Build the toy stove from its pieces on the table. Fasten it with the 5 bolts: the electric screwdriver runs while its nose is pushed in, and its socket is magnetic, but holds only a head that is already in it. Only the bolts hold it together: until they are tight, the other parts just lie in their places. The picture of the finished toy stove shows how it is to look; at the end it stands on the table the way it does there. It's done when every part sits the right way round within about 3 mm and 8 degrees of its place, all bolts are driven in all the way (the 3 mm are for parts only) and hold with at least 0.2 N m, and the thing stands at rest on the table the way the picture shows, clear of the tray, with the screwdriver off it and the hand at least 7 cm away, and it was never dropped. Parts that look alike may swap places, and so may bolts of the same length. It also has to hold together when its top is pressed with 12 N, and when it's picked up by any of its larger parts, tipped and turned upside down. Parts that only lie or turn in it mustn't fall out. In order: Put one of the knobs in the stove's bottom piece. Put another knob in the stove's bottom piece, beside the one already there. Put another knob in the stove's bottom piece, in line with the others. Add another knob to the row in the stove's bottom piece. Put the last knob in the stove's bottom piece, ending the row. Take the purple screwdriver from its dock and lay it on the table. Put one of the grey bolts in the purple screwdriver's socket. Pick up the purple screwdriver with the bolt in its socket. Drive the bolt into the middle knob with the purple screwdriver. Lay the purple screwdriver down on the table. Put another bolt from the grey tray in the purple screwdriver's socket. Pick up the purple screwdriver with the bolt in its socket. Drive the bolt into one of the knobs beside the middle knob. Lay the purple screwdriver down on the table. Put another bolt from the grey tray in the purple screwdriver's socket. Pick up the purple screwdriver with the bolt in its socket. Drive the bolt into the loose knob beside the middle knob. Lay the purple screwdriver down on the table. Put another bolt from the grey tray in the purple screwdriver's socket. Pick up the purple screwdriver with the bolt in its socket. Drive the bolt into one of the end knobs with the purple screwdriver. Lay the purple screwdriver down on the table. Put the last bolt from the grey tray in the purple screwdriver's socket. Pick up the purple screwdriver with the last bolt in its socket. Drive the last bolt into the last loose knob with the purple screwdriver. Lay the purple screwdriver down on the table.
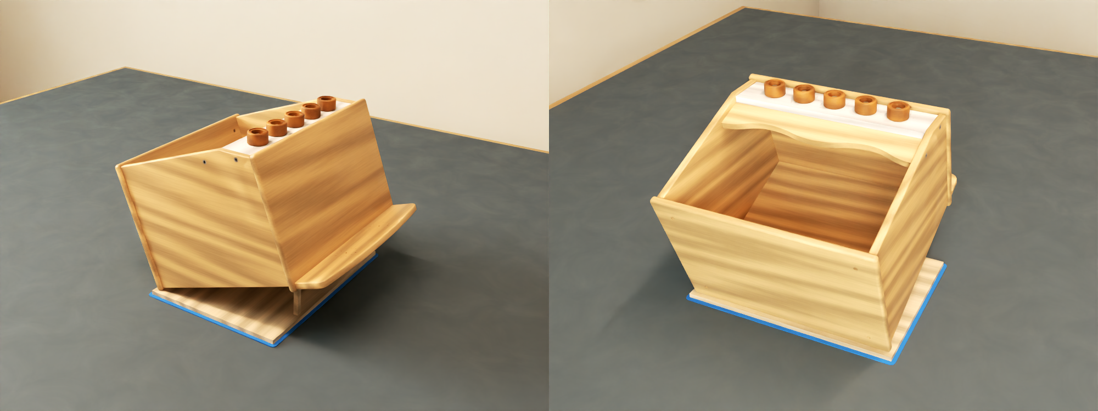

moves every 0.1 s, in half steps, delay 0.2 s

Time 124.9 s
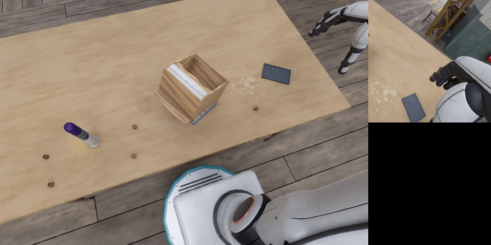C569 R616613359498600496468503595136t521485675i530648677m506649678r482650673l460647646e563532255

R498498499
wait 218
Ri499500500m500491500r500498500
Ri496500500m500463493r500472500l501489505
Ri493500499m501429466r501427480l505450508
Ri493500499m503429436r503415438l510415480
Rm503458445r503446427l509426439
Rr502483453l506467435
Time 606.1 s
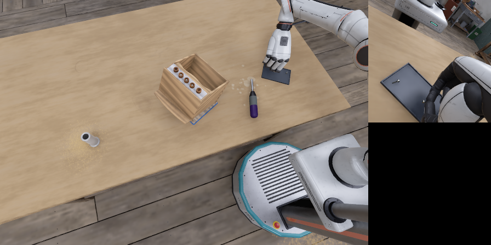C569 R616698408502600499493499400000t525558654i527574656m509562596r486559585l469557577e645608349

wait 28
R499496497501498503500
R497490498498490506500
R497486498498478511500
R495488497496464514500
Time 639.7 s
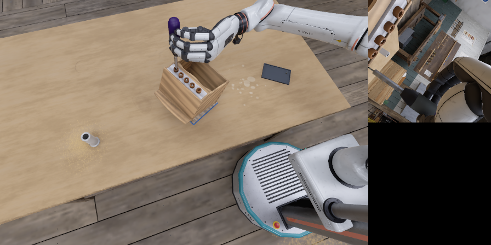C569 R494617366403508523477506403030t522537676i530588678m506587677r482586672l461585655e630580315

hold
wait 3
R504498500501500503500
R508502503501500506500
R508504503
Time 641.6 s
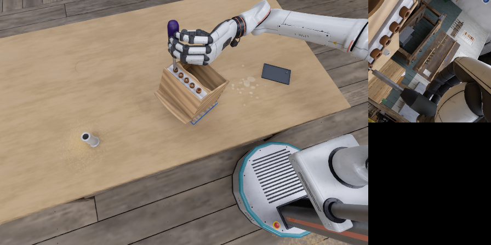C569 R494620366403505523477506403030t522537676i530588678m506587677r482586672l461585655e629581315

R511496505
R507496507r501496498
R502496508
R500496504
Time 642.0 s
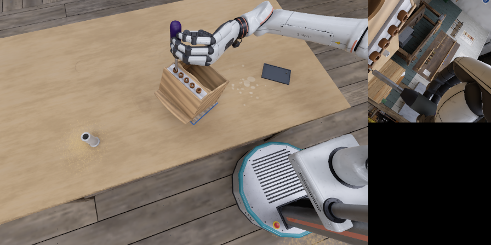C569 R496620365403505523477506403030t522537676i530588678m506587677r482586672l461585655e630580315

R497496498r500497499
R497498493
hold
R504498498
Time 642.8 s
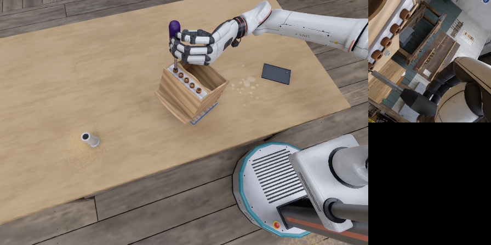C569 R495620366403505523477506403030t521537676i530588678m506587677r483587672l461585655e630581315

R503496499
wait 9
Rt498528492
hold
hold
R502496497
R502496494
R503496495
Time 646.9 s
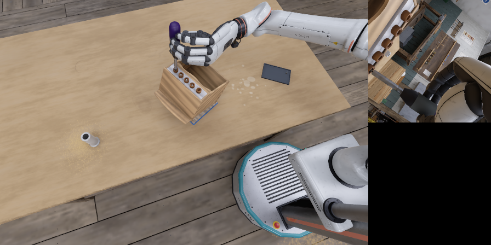C569 R495621366403505523477506403030t522537676i530588678m506587677r483587672l461585655e630581315

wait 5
R501496498
R501498498
hold
R502500497
hold
R503500499
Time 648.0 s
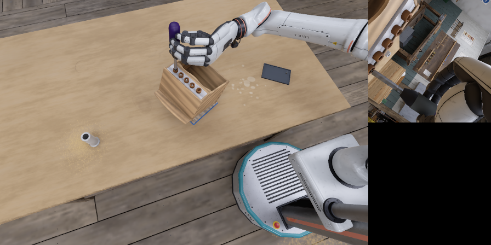C569 R494621366403505523477506403030t522537676i530588678m506587677r483587672l461585655e629581315

R503500499
hold
R504498498
R504500498
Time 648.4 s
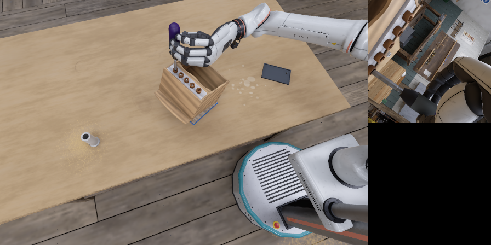C569 R494622366403505523477506403030t522537676i530588678m506587677r483587672l461585655e629581316

hold
R503496499i499486496
hold
hold
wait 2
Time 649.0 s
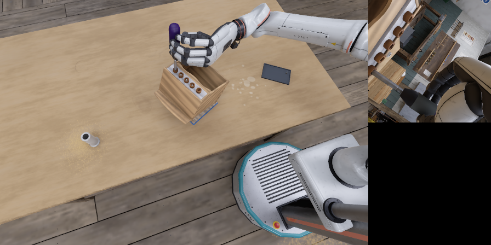C569 R494622366403505523477506403030t522537676i530588678m506587677r483587672l461585655e629581316

Ri499485495
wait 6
R502496497
R502496494
R503496495
R506496499
R506494502
R505494503
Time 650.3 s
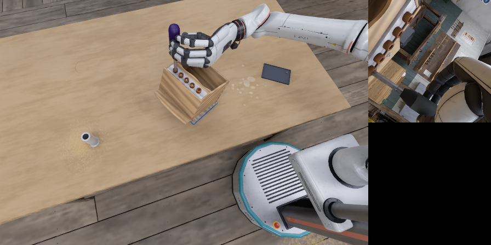C569 R494622365403505523477506403030t521537676i530588678m506587677r483587672l461585655e629581315

R501496503
R497496501
R497498498
R499498494
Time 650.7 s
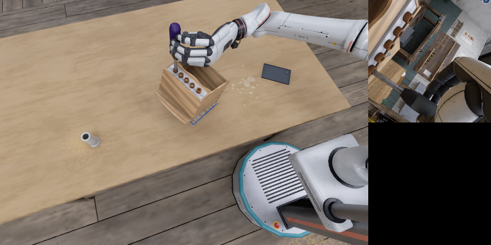C569 R495622366403505523477506403030t522537676i530588678m506587677r483587672l461585655e629581316

R503498492
R506498490
R509498494
R510496499i499486496
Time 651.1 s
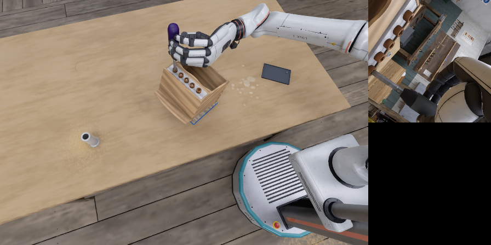C569 R494622365403505523477506403030t521537676i530588678m506587677r483587672l461585655e629581315

R508496505
R505496508
R500496504
R497496501i499485495
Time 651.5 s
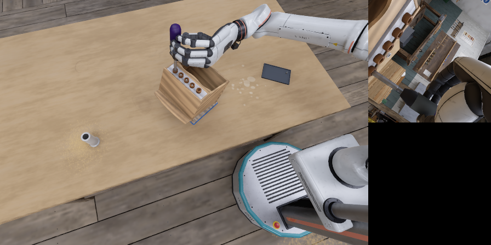C569 R495622365403505523477506403030t521537676i529588678m506587677r483587672l461585655e630580315

R497496498
R499496494m500490496
R503494495
R507494497
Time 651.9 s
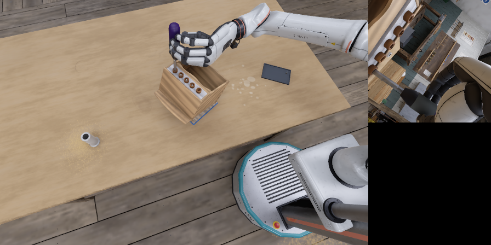C569 R494622366403505523477506403030t522537676i529588678m506587677r483587672l461585655e629581316

R506498499
hold
hold
hold
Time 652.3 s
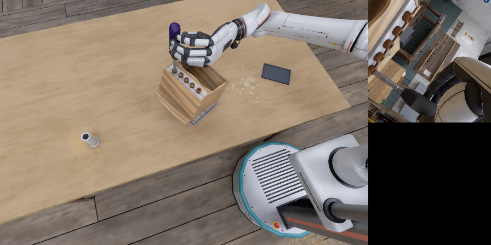C569 R494622366403505523477506403030t521537676i529588678m505587677r483587672l461585655e629581315

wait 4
Rt499528492
hold
R504496498
R503494499
R503494499i500485495
R506494499r500498499
R507494500
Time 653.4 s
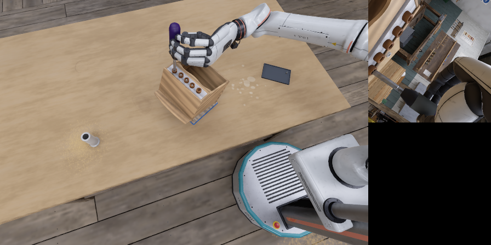C569 R494622366403505523477506403030t521537676i529588678m505587677r482587672l461585655e629581315

hold
R503496499
R504498498
R504500498
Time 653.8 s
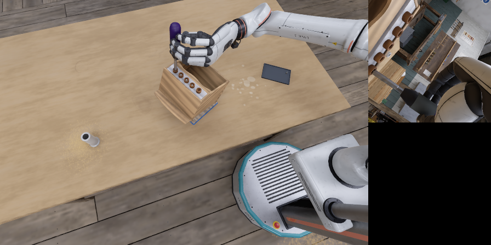C569 R495622366403505523477506403030t521537676i529588678m505587677r482587672l461585655e629581315

hold
R503500499
hold
R503496499
hold
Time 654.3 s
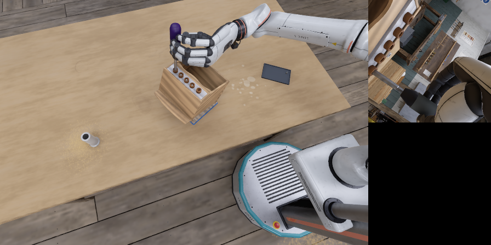C569 R495622366403505523477506403030t521537676i529588678m505587677r482587672l461585655e629581315

Rm501490496
hold
Rr500498500
hold
hold
Rr501497499
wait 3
Rr500498500
hold
R501496498
Rr500497499
R499498497
R503498495
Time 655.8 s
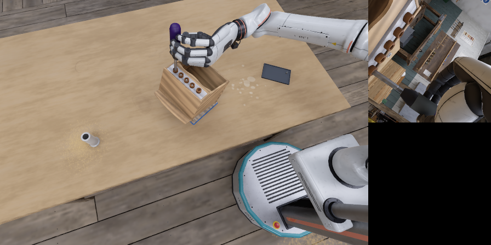C569 R495622366403505523477506403030t521537676i529588678m506587677r483587673l461585655e629581316

R504498493
R508498495
R508498498t499528492
R508498503
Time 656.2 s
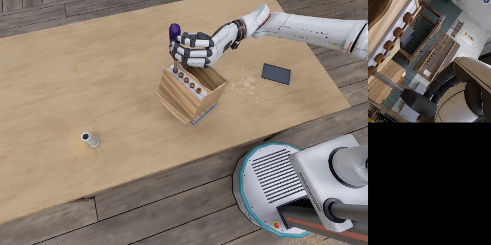C569 R495622365403505523477506403030t521537676i529588678m506587677r482587672l461585655e629581315

R504498505
R501498506
R498498503
R496496500
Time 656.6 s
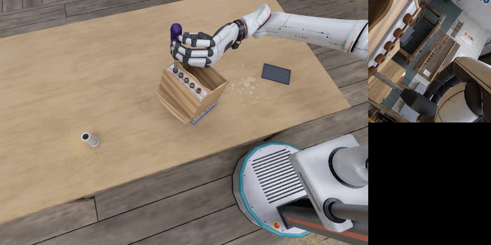C569 R495622366403505523477506403030t521537676i529588678m506587677r482587672l461585655e630581315

R497496493
R501496491
R505496492
R508496495
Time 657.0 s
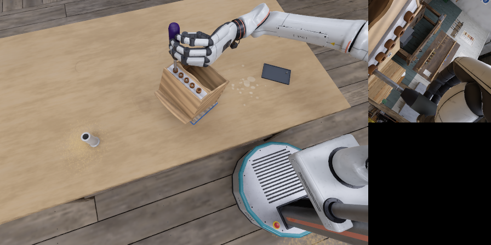C569 R494622366403505523477506403030t521537676i529588678m506587677r482587672l461585655e629581316

R510496499
R508494503
R505496503
R502496501
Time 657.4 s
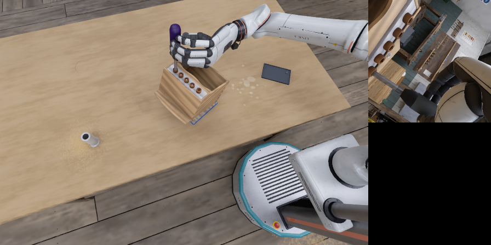C569 R495622365403505523477506403030t521537676i529588678m506587677r482587672l461585655e630580315

R501496498
hold
hold
hold
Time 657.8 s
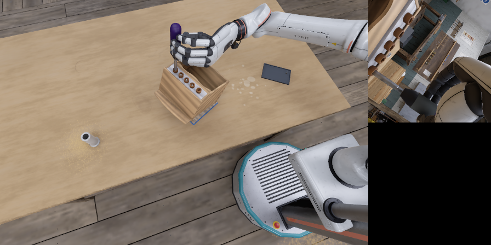C569 R495622366403505523477506403030t521537676i529588678m506587677r482587672l461585655e629581315

hold
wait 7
R501500498
R501504498
R503506499
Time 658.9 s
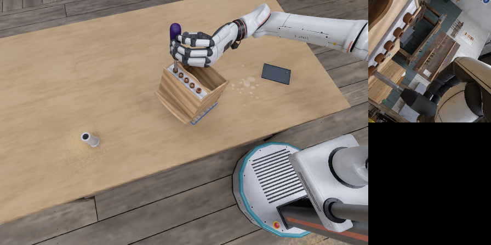C569 R495622366403505523477506403030t521537676i529588678m506587677r482587672l461585655e629581315

R504508498
hold
R503504499
hold
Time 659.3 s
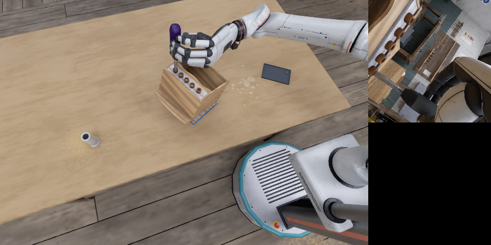C569 R495623366403504523477506403030t521537676i529588678m506587677r482587672l461585655e629581316

hold
R503506499
Rt500528492
hold
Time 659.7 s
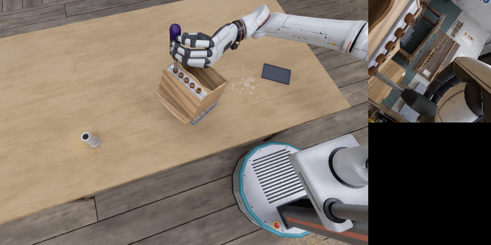C569 R495623366403504523477506403030t521537676i529588678m506587677r482587672l461585655e629581316

R504504498
hold
hold
Ri500486496
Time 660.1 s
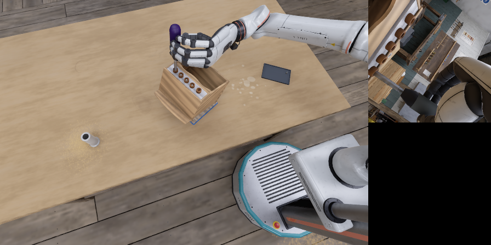C569 R495623366403504523477506403030t521537676i529588678m506587677r482587672l461585655e629581316

hold
hold
R503506499
hold
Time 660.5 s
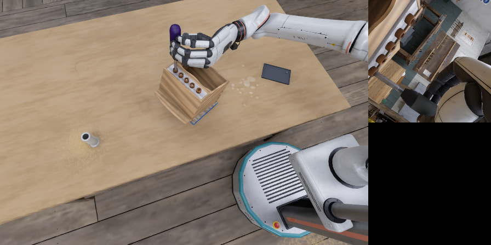C569 R495623366403504523477506403030t521537676i529588678m506587677r482587672l461585655e629581316

R503504499
hold
hold
hold
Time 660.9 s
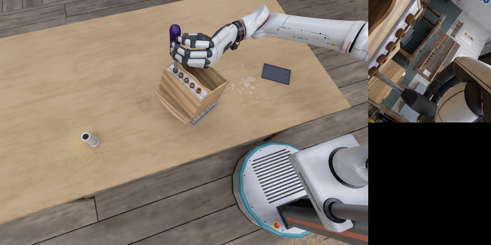C569 R495623366403504523477506403030t521537676i529588678m506587677r482587672l461585655e629581316

R503506499
hold
hold
R504504498
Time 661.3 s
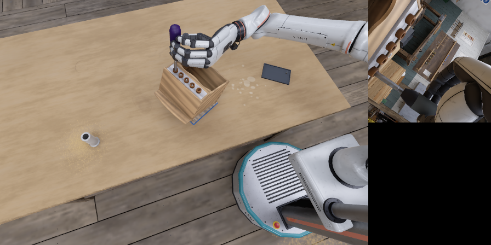C569 R495624366403504523477506403030t521537676i529588678m506587677r482587672l461585655e629581316

hold
Rt501528492
hold
R503506499
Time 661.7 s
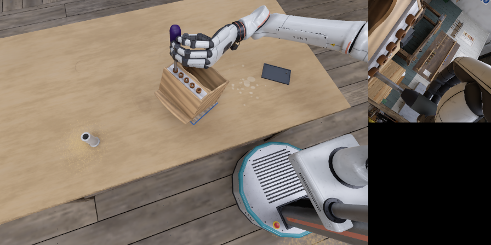C569 R495624366403504523477506403030t521537676i529588678m506587677r482587672l461585655e629581316

hold
hold
Ri500485495
hold
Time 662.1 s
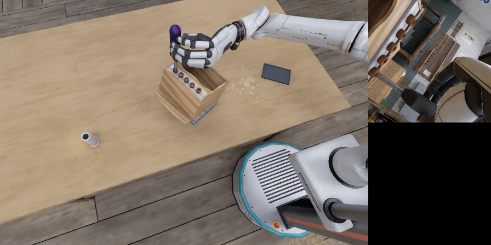C569 R495624366403504523477506403030t521537676i529588678m506587677r482587672l461585655e629581316

hold
hold
hold
hold
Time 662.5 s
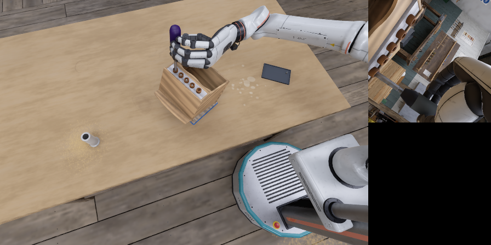C569 R495624366403504523477506403030t521537676i530588678m506587677r482587672l461585655e629581316

R503506499
hold
hold
R504504498
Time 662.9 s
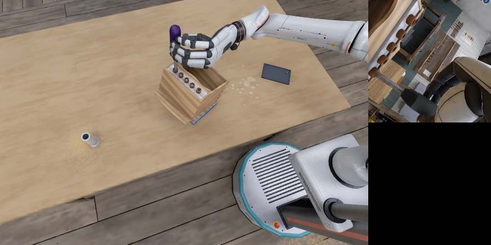C569 R495624366403504523477506403030t521537676i530588678m506587677r482587672l461585655e629581316

hold
hold
hold
hold
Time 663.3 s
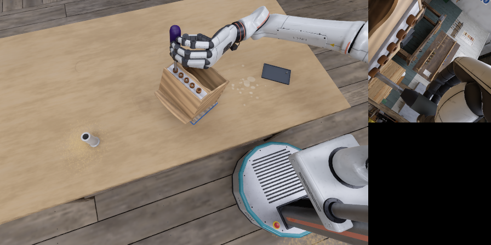C569 R495624366403504523477506403030t521537676i530588678m506587677r482587672l461585655e629581316

hold
R503506499
Rt502531491i499488497m500493497r500499500
hold
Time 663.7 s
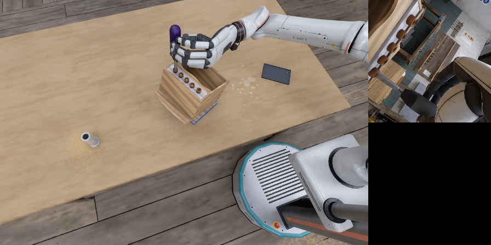C569 R495624366403504523477506403030t521536677i530587678m506586677r482586672l461585655e629582316

Rt502530491m501491496
Ri500486495r500497499
hold
hold
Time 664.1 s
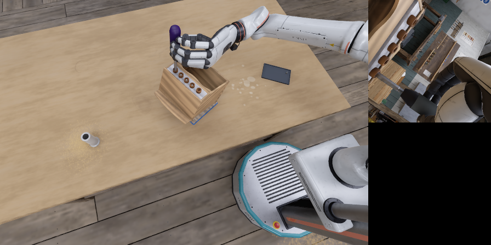C569 R495624366403505523477506403030t521536676i529588678m506587677r482587673l461585655e629582316

hold
hold
hold
hold
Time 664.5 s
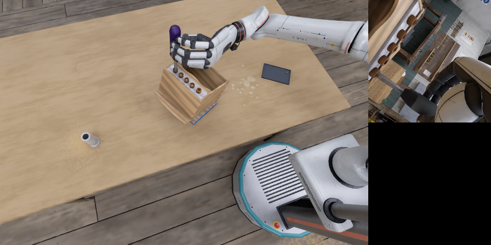C569 R495624366403505523477506403030t521536676i530588678m506587677r482587673l461585655e629582316

hold
hold
R504506498
hold
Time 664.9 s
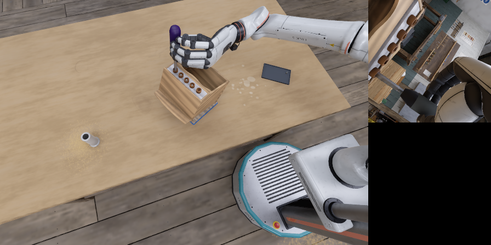C569 R495624366403504523477506403030t521536676i530588678m506587677r482587673l461585655e629582316

hold
R503504499
Rm500491497
hold
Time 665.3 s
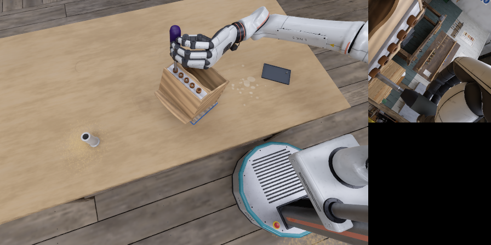C569 R495624366403504523477506403030t521536676i530588678m506587677r482587673l461585655e629581316

Rt503529492
R504506498
hold
hold
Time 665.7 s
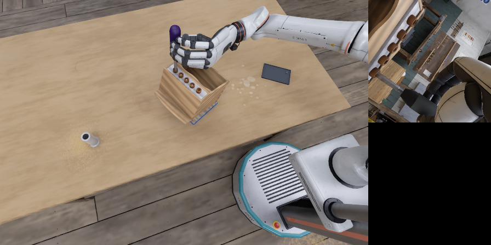C569 R495624366403504523477506403030t521536676i530588678m506587677r482587673l461585655e629581316

hold
hold
hold
hold
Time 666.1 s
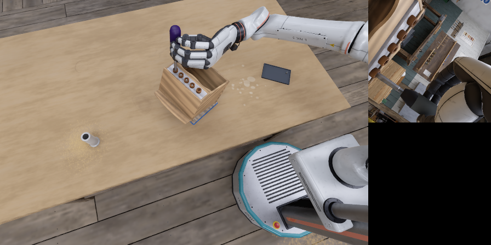C569 R495624366403504523477506403030t521536676i530588678m506587677r482587673l461585655e629581316

hold
hold
hold
hold
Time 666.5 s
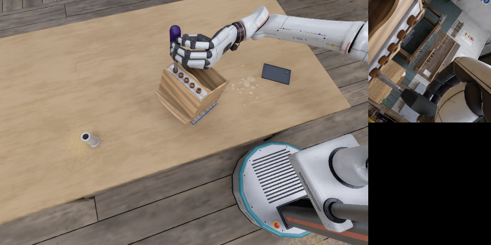C569 R495624366403504523477506403030t521536676i530588678m506587677r482587673l461585655e629581316

hold
hold
hold
hold
